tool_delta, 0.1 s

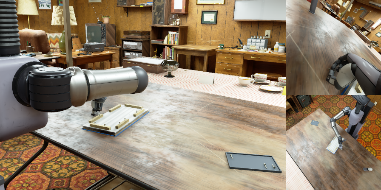R -225 439 1190, -24 97 -1, -4 0 100, 0, tips 14 30 90, 15 49 92, 5 37 62, -8 34 56. Base. Camera 438, 0 27 96, 100 -1 0

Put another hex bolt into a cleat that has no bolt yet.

R498499501500500500501t500501500i500499500m500500500r500500500 B500500500
